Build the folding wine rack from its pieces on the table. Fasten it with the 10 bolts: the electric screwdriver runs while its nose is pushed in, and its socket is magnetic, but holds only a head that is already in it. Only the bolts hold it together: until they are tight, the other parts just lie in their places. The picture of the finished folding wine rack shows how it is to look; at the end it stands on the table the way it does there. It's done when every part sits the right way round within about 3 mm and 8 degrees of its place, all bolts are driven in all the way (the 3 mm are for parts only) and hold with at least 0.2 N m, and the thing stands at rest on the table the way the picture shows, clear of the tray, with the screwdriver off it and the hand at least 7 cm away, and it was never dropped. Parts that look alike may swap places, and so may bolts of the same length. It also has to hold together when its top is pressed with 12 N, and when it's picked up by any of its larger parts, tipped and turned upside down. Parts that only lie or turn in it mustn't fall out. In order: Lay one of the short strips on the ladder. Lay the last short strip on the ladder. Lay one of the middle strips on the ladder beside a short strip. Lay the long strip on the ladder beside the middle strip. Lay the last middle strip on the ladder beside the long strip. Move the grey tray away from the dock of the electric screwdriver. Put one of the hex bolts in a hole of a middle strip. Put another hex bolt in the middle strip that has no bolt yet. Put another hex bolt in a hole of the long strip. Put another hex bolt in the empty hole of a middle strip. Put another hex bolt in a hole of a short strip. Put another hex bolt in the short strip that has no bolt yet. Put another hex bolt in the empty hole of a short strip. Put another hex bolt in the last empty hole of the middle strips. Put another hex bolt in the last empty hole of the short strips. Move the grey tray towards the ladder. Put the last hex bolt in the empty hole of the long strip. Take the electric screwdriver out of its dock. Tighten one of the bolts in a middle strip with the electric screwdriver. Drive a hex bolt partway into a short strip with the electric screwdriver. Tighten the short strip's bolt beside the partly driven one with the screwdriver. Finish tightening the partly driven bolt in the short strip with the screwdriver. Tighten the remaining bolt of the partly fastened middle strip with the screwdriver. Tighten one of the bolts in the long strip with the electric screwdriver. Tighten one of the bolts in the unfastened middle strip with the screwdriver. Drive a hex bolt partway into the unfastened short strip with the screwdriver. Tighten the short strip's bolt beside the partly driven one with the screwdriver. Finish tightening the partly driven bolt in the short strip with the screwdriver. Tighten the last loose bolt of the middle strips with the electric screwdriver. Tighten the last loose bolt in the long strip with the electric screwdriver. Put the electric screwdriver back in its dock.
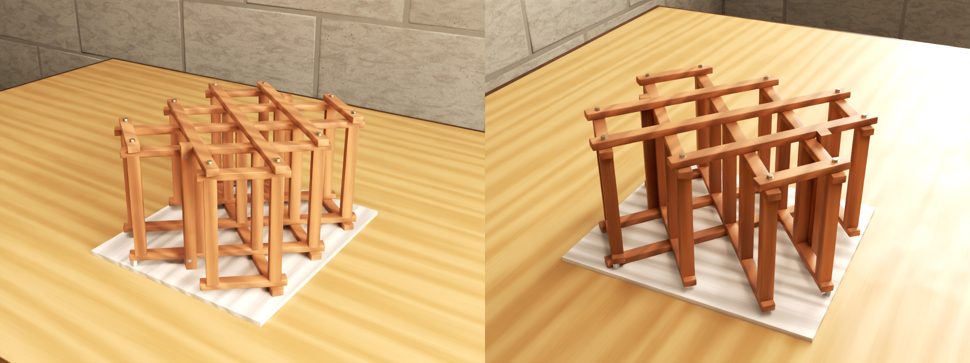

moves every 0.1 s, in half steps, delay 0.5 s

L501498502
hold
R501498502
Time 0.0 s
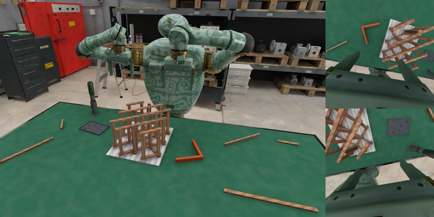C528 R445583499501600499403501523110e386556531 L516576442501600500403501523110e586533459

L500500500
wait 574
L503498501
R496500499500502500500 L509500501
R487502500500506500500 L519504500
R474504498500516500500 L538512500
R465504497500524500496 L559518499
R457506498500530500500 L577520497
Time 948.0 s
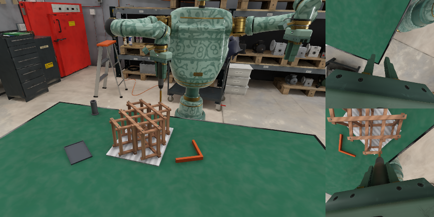C528 R498579483503600501428501569034e435523519 L642548461500600499505501600026e680510520

R500506500
R500508500
R500510500
hold
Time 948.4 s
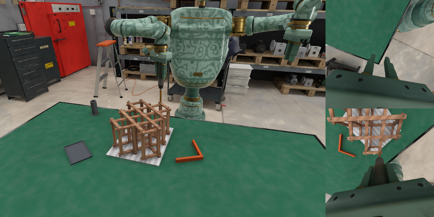C528 R498579483502600501428501569034e435523519 L642548461500600499505501600026e680510520

R498508501
hold
hold
hold
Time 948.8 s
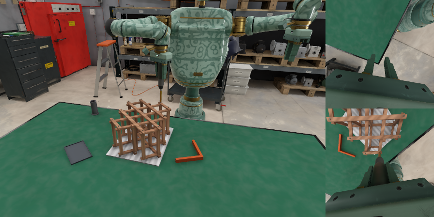C528 R499579483502600501428501569034e435523518 L642548461500600499505501600026e680510520

hold
hold
hold
R498508501
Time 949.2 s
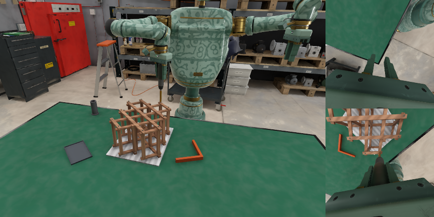C528 R499580483502600501428501569034e435523519 L642548461500600499505501600026e680510520

hold
hold
R500506500
hold
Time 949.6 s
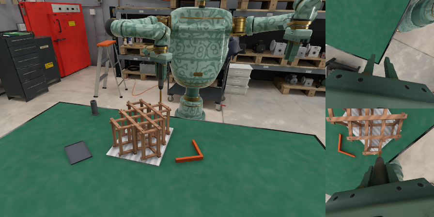C528 R499580483502600501428501569034e435523519 L642548461500600499505501600026e680510520

hold
R500508500
R498508501
hold
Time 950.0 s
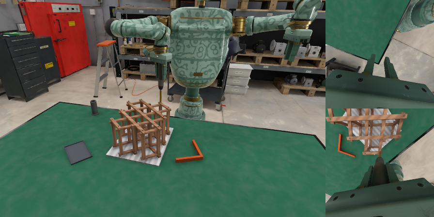C528 R498580483502600501428501569034e435523519 L642548461500600499505501600026e680510520

R499508503
hold
hold
hold
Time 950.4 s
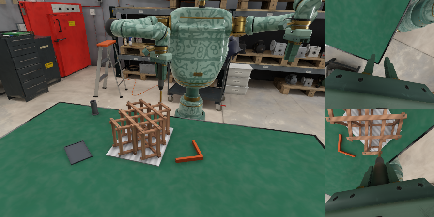C528 R499580483502600501428501569034e435523519 L642548461500600499505501600026e680510520

R500508500
hold
hold
hold
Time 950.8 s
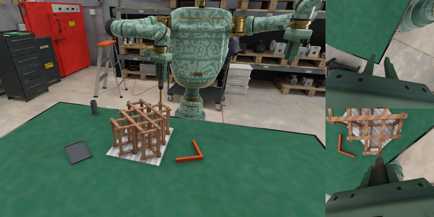C528 R499580483502600500428501569034e435523519 L642548461500600499505501600026e680510520

hold
hold
R498508501
hold
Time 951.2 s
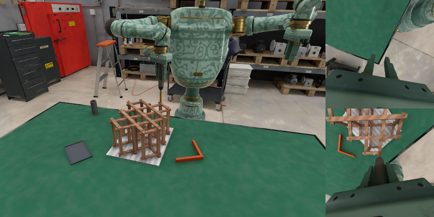C528 R499580483502600501428501569034e435523519 L642548461500600499505501600026e680510520

hold
hold
hold
hold
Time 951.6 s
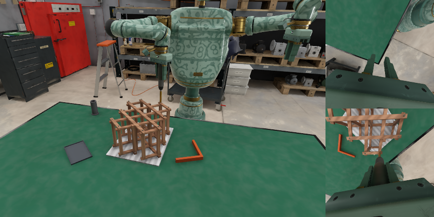C528 R499581483502600501428501569034e435524519 L642548461500600499505501600026e680510520

hold
R499508503
hold
hold
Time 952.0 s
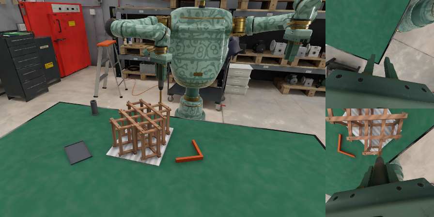C528 R499581483502600501428501569034e435524519 L642548461500600499505501600026e680510520

R498506501
hold
hold
R498508501
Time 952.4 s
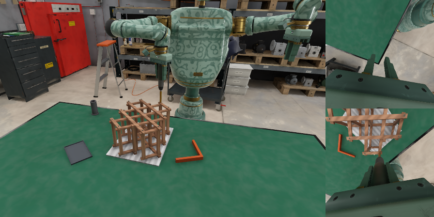C528 R499581483502600500428501569034e435524519 L642548461500600499505501600026e680510520

hold
hold
hold
hold
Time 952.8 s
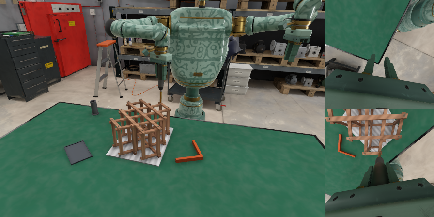C528 R498581483502600500428501569034e435524519 L642548461500600499505501600026e680510520

hold
hold
R498508501
hold
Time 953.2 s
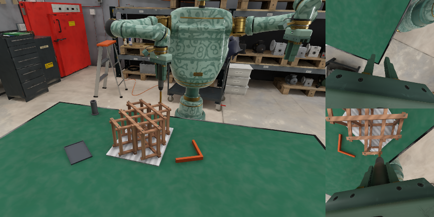C528 R498581483503600501428501569034e435524519 L642548461500600499505501600026e680510520

R500508500
hold
hold
hold
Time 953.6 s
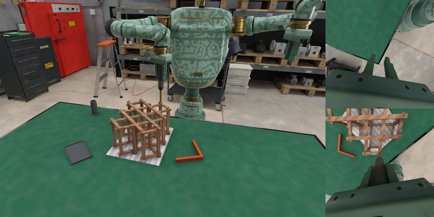C528 R498581483502600501428501569034e435524519 L642548461500600499505501600026e680510520

hold
hold
hold
hold
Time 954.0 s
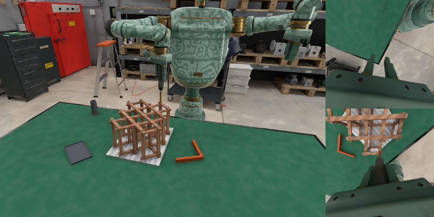C528 R499581483502600501428501569034e435524519 L642548461500600499505501600026e680510520

hold
hold
R499502503
R499498503
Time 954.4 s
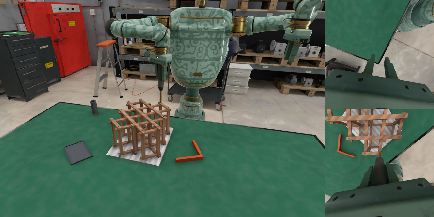C528 R499581483502600501428501569034e435524519 L642548461500600499505501600026e680510520

R499496503500496500500
R499496503500490500500
R499494503
R501492502
R500490500
R500490500
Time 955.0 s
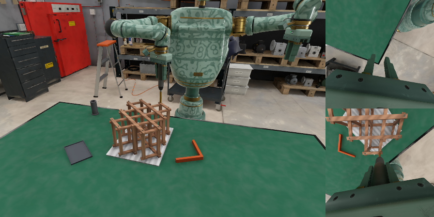C528 R498580483502600500427501569034e435524519 L642548461500600499505501600026e680510520

R501492502
R501492502500498500500
R500494500
hold
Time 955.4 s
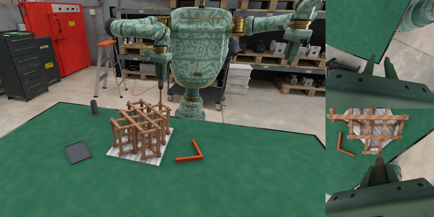C528 R498580483502600500425502566034e435523519 L642548461500600499505501600026e680510520

hold
hold
hold
hold
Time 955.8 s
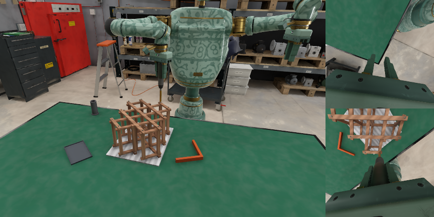C528 R498578483502600501424501565034e435522519 L642548461500600499505501600026e680510520

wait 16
R501490502
R500482500
R508476487
R521474468
R531482449
R534492438
R529502444
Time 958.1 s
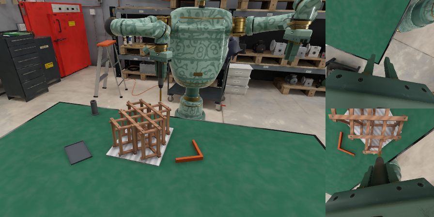C528 R498577483502600501424501565034e435522519 L642548461500600499505501600026e680510520

R523504456
R514506474
R508504487
R503502495
